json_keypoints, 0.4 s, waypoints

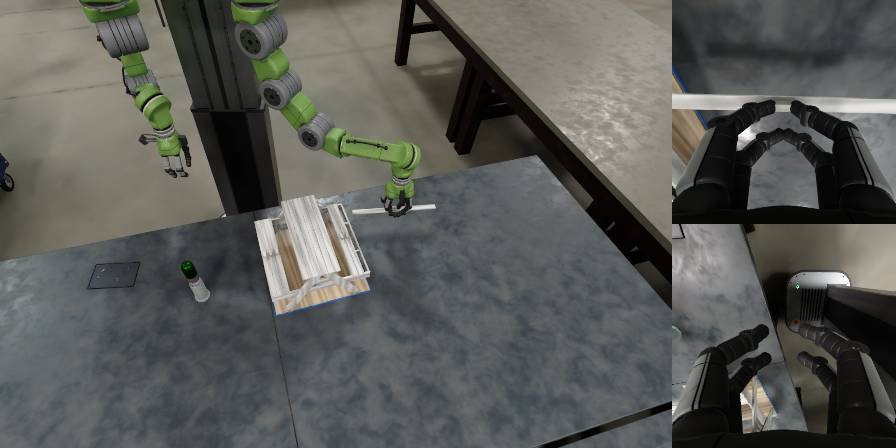R 236 -105 983, 0 2 -100, -100 -3 0, 32, tips 19 -24 147, 18 24 147, -18 24 147, -18 -24 146. L 305 620 851, 0 1 -100, -8 100 1, 13, tips 18 13 146, 18 -16 146, -18 -6 145, -18 6 145. Base. Camera 1208 404 1909, -62 1 -78, 0 100 0
{"right": {"points": [235.8, -106.9, 1102.9, 262.0, -104.2, 983.0, 209.9, -105.8, 982.9], "thumb": [18.6, -23.9, 146.9], "index": [18.4, 24.2, 146.8], "middle": [-18.4, 24.0, 146.6], "ring": [-18.4, -23.8, 146.5]}, "left": {"points": [304.6, 618.8, 971.0, 303.5, 636.7, 851.2, 306.2, 604.2, 850.8], "thumb": [18.4, 12.9, 146.3], "index": [18.4, -15.7, 146.2], "middle": [-18.4, -5.5, 145.2], "ring": [-18.4, 5.5, 145.2]}, "base": [0.0, 0.0, 0.000]}

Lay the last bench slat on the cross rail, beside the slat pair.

{"right": {"points": [235.9, -107.5, 1103.1, 262.2, -104.5, 983.2, 209.9, -106.2, 983.1], "thumb": [18.6, -24.4, 146.1], "index": [18.4, 24.7, 146.0], "middle": [-18.4, 23.8, 146.6], "ring": [-18.4, -24.2, 146.4]}, "left": {"points": [329.1, 592.6, 1007.4, 323.6, 601.2, 887.4, 334.3, 584.3, 887.4], "thumb": [18.4, 1.8, 141.7], "index": [18.4, 1.1, 139.6], "middle": [-18.4, 8.2, 138.3], "ring": [-18.4, -8.2, 138.3]}, "base": [0.0, 0.1, 0.000]}
